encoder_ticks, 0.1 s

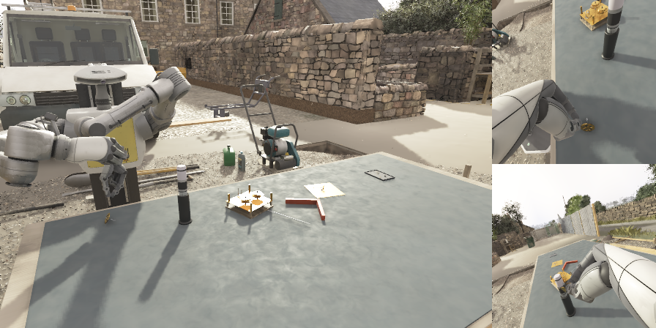R joints 88 45 -77 60 -15 61 158, 686 3 276, -52 63 -57, 65 73 21, 0, tips 17 42 134, 19 54 135, 7 49 68, -11 47 60. L joints 119 30 -103 93 -64 80 10, 520 -45 99, 29 -34 -90, 31 -85 42, 0, tips 18 -44 132, 18 -57 133, 7 -49 68, -11 -46 60. Torso joints 506. Base. Camera 1592 -65 549, -84 43 -33, 46 89 -1
3052,2564,1167,2734,1874,2743,3850,0,17,42,134,19,54,135,7,49,68,-11,47,60,3399,2390,874,3105,1319,2953,2166,0,18,-44,132,18,-57,133,7,-49,68,-11,-46,60,506,0,0,2048

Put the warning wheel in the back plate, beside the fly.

3052,2564,1167,2734,1874,2742,3850,0,23,52,131,20,44,131,7,49,68,-11,47,60,3374,2395,884,3150,1246,2891,2107,3,17,-36,135,17,-65,136,7,-47,77,-11,-44,68,506,0,0,2048
